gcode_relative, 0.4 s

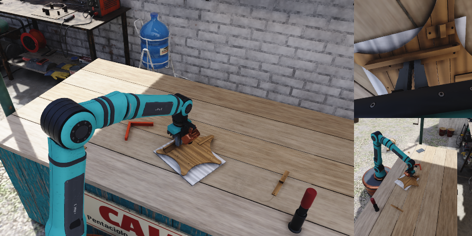R 682 -165 794, 0 1 -100, 91 -41 0, 7. Base. Camera -267 -566 1732, 73 32 -61, 41 -91 2

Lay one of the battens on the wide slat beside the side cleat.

G91 G1 X0.1 Y-0.1 Z-0.3 A0.0 B0.0 C0.0 S21.7
